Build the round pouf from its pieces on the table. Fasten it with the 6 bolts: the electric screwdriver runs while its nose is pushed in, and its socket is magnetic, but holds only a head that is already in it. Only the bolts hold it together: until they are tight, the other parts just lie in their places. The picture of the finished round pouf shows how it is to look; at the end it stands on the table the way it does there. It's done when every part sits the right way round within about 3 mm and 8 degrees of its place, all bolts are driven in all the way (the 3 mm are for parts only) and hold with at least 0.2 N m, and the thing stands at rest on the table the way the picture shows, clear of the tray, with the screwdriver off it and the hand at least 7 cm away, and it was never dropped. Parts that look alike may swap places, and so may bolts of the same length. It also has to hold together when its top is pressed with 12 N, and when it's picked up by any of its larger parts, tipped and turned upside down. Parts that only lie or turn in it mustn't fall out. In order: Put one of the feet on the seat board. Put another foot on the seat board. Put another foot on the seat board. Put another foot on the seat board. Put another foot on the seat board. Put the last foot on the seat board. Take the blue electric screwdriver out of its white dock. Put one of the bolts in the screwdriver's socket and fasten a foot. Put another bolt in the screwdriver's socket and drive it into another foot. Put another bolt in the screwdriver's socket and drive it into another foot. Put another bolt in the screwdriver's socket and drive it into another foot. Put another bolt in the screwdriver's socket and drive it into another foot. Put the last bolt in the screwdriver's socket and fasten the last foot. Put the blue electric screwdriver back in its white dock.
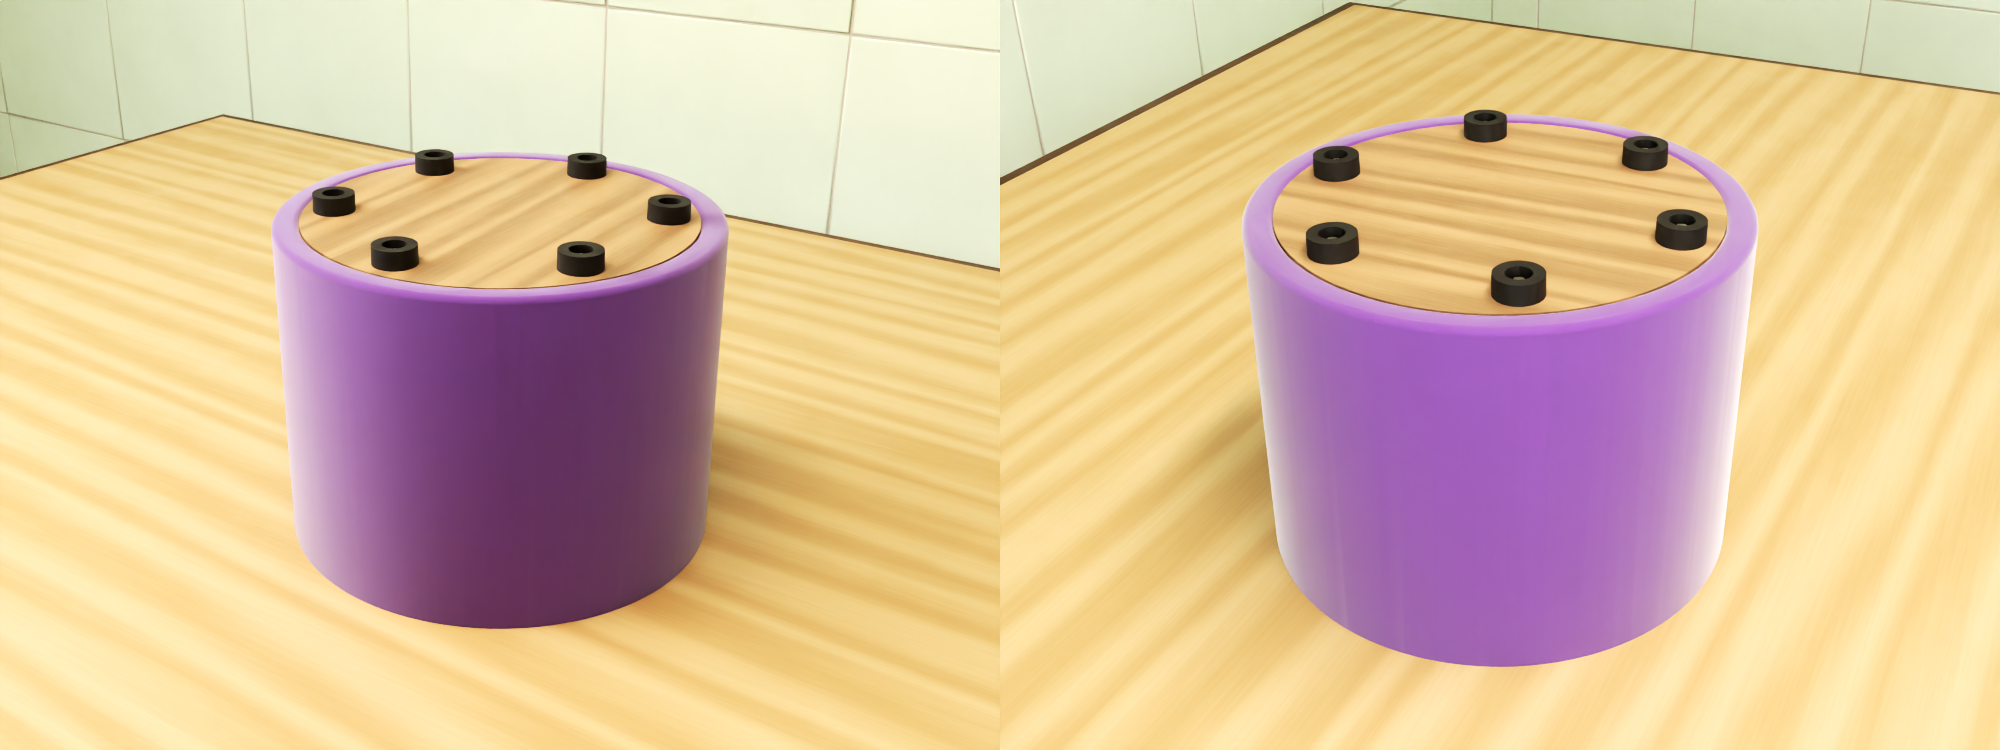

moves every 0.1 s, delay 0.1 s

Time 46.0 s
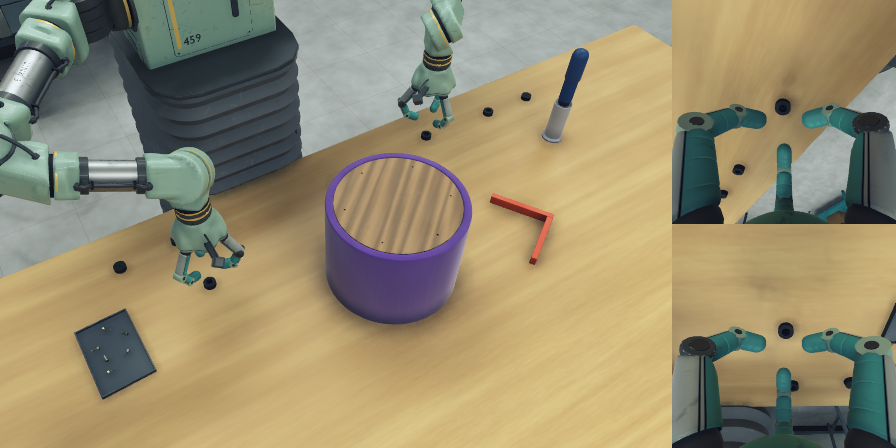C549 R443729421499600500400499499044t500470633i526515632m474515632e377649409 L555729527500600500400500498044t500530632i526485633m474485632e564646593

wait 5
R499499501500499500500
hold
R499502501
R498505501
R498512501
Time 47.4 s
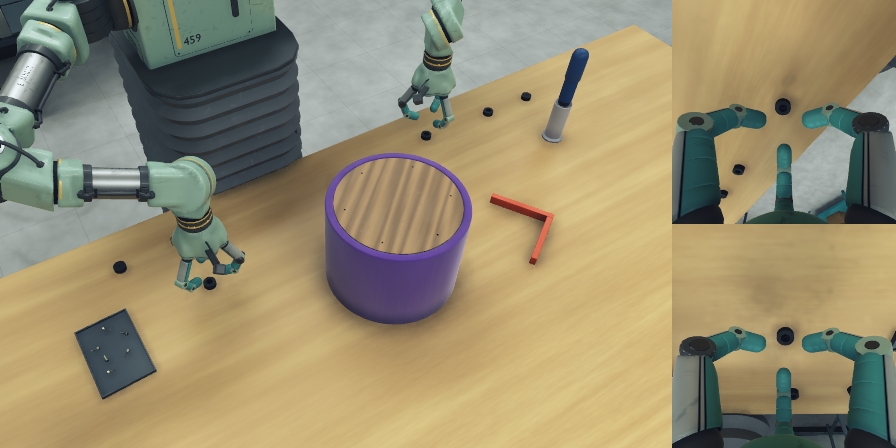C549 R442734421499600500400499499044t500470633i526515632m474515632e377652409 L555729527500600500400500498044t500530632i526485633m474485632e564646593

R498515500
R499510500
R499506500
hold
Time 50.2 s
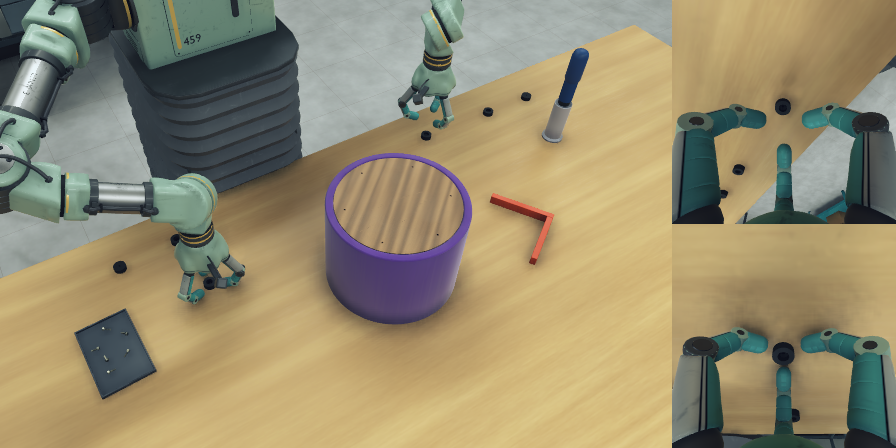C549 R442743420499600500400499499041t500472633i525514632m475514632e378658410 L555729527500600500400500498044t500530632i526485633m474485632e564646593

Rt500509500i490495500m510495500
Rt500497499i498499499m502499499
Rt500498498i497498497m503498497
Rt500500497i495497495m505497495
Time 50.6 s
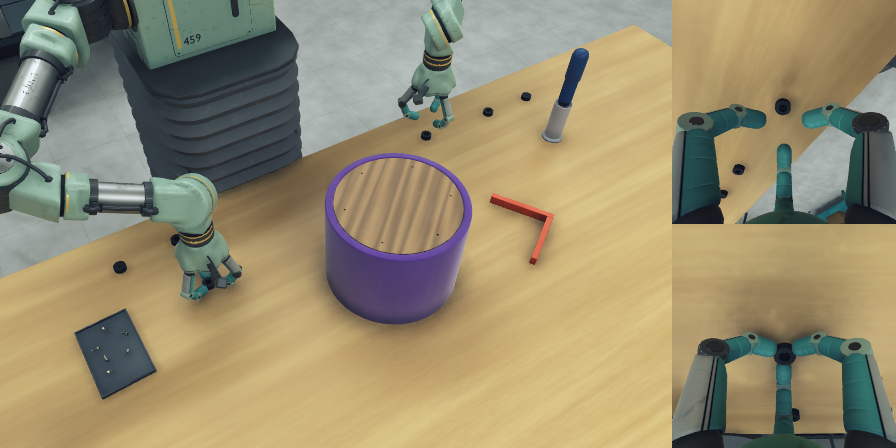C549 R442743420499600500400499499022t500481632i516509633m484509633e378658409 L555729527500600500400500498044t500530632i526485633m474485632e564646593

hold
Rt500504499i494498497m506498497
Ri494498498
Rt500503499
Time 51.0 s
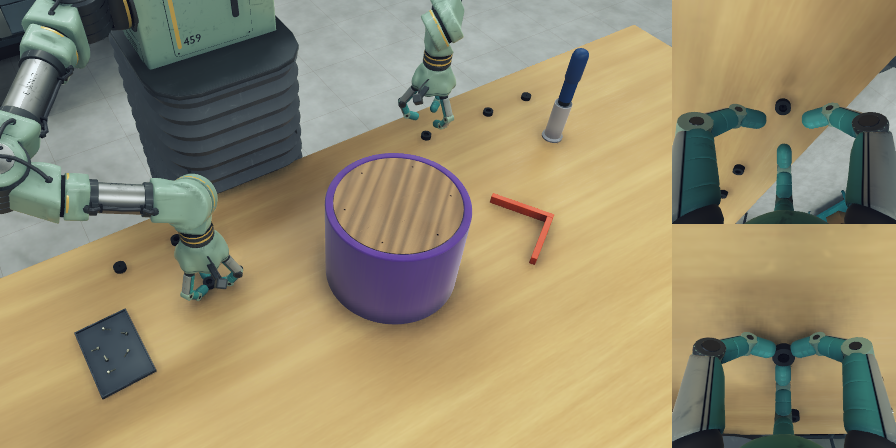C549 R442743420499600500400499499020t500481631i516508631m484508631e378658410 L555729527500600500400500498044t500530632i526485633m474485632e564646593

hold
Ri494497497
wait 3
R499496501
R499493501
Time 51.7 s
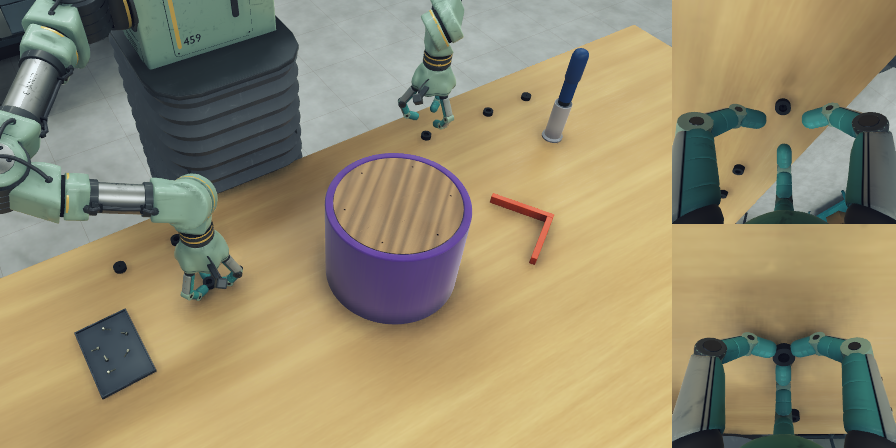C549 R442743420499600500400499499019t500482631i515508632m484508631e378658410 L555729527500600500400500498044t500530632i526485633m474485632e564646593

R500485502
R502478502
R507469502
R514461502
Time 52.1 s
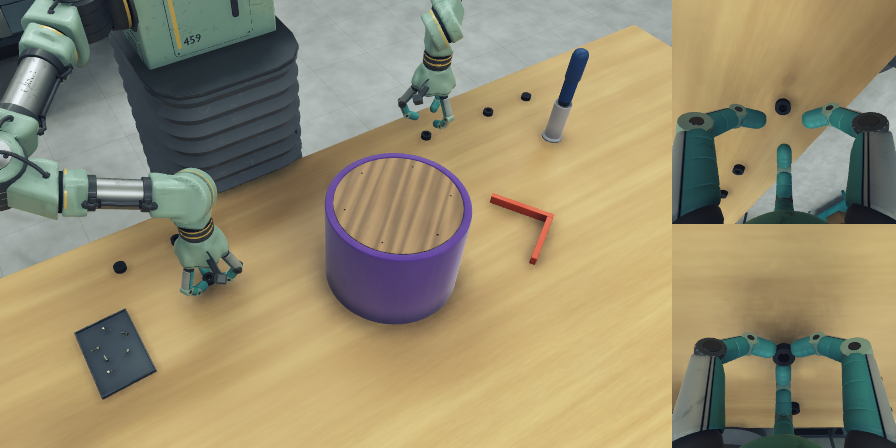C549 R442740420499600500400499499019t500482631i515508632m484508631e377655409 L555729527500600500400500498044t500530632i526485633m474485632e564646593

R522456503
R528454504
R531454504m506498498
R533454502
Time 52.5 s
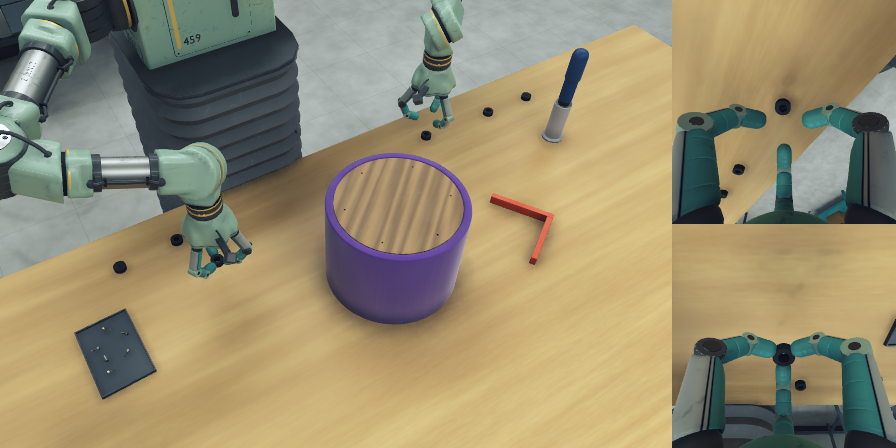C549 R449725421499600500400499499019t500482631i515508632m484508631e383647408 L555729527500600500400500498044t500530632i526485633m474485632e564646593

R533455502
R534455503
R535456503
R537456503i493498497
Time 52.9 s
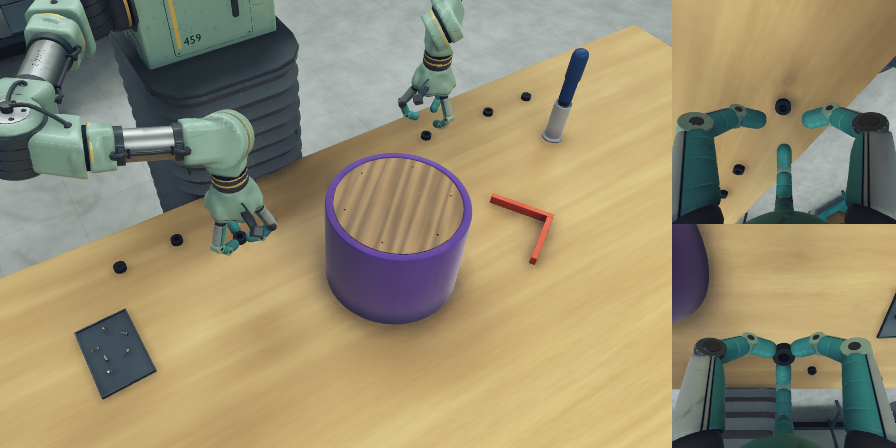C549 R460711422499600500400499499019t500482631i515508632m484508632e394638408 L555729527500600500400500498044t500530632i526485633m474485632e564646593

R537457504
R536457505
R537460506
R540465505
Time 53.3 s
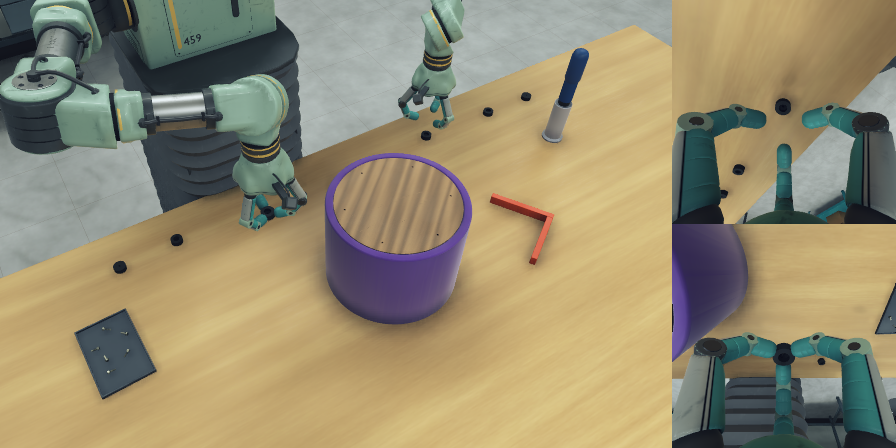C549 R475694423499600500400499499019t500482631i515508632m484508632e406628411 L555729527500600500400500498044t500530632i526485633m474485632e564646593

R544472505
R549479506
R548487506i494497496
R544494505
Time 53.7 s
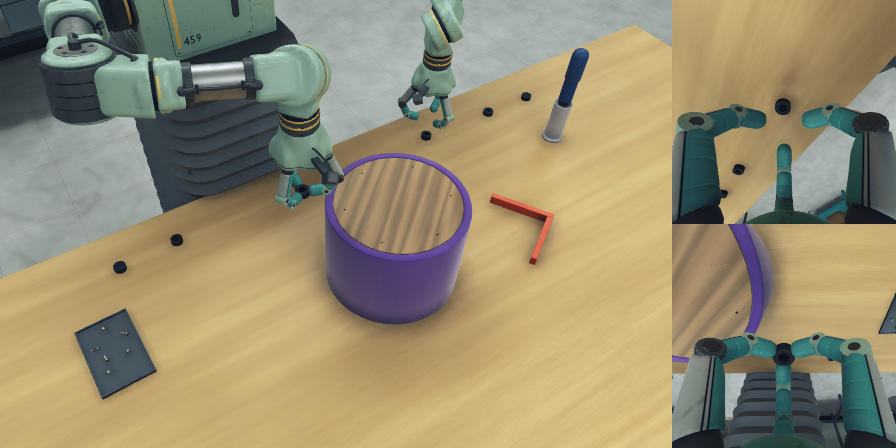C549 R490683425499600501400499499019t500482631i515508632m484508632e421622417 L555729527500600500400500498044t500530632i526485633m474485632e564646593

R534500503
R523506502
R513510502
R505510501
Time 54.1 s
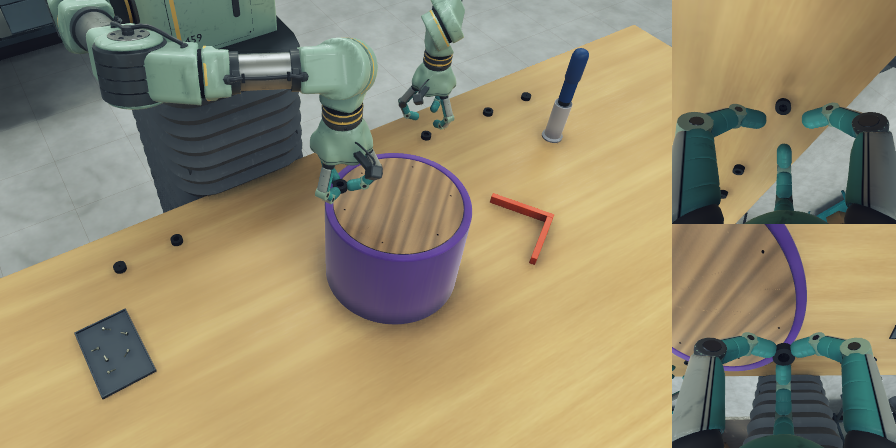C549 R504683426499600501400499499019t500482631i515508632m484508632e434622424 L555729527500600500400500498044t500530632i526485633m474485632e564646593

R500508501
hold
R498501501i494498497
hold
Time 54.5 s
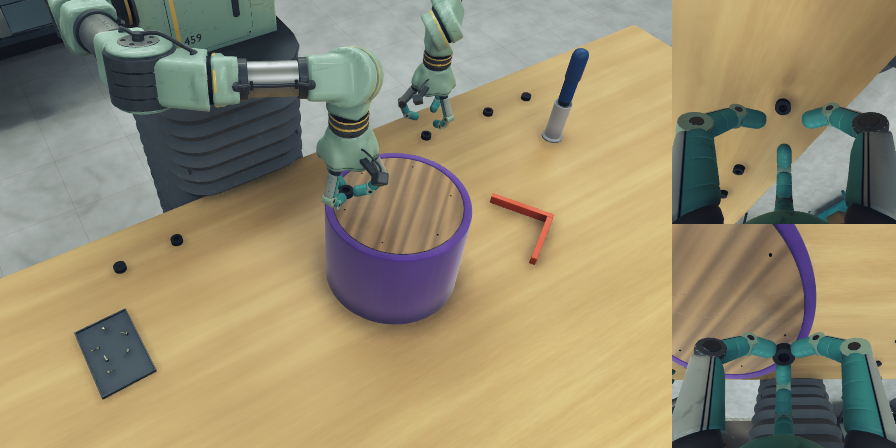C549 R506686426499600500400499499019t500482631i515508632m484508632e436624424 L555729527500600500400500498044t500530632i526485633m474485632e564646593

hold
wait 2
Rm506497496
hold
hold
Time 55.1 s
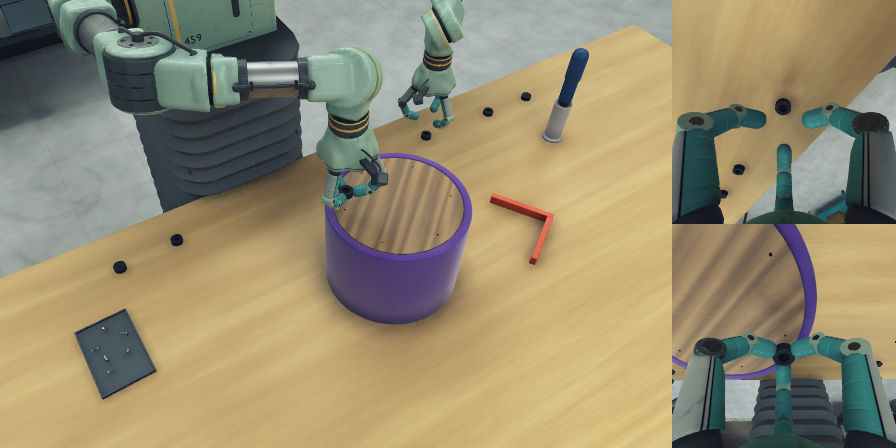C549 R506687426499600500400499499019t500482631i515508632m484508632e436624424 L555729527500600500400500498044t500530632i526485633m474485632e564646593

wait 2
Rm506498497
R498500501
R498503501
R498509501
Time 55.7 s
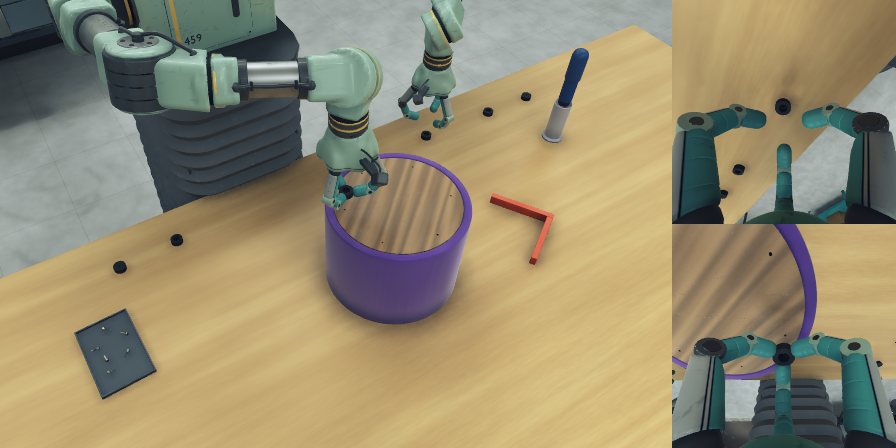C549 R506687427499600500400499499019t500482631i515508632m484508632e436624424 L555729527500600500400500498044t500530632i526485633m474485632e564646593

R497515501
R497518500
R497516500
R498512500
